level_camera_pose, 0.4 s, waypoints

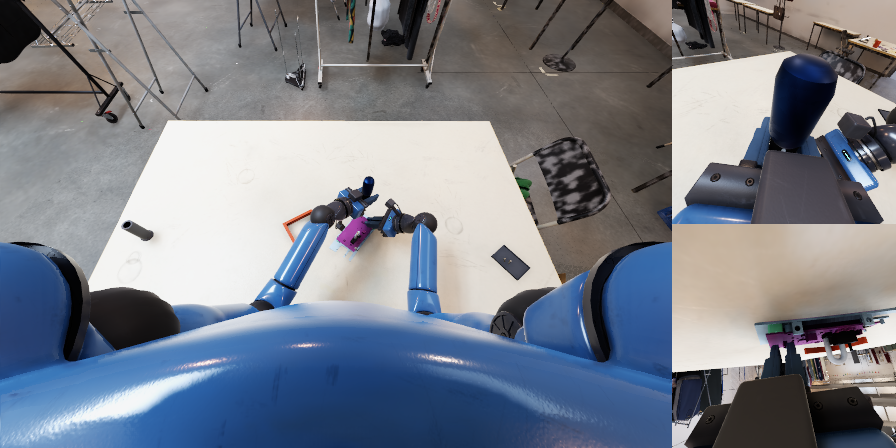R 133 781 400, -67 65 36, -47 0 -88, 10. L 121 660 450, 72 34 61, 65 0 -76, 35. Base. Head 0 63. Camera 821, 0 89 45, 100 0 0
R533695350433565536453500412010 L530665363572534561565500424035 B500500500 E500500

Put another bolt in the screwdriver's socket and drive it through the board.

R533698350433565536453500412010 L530666363572535560564500423001 B501501500 E501500
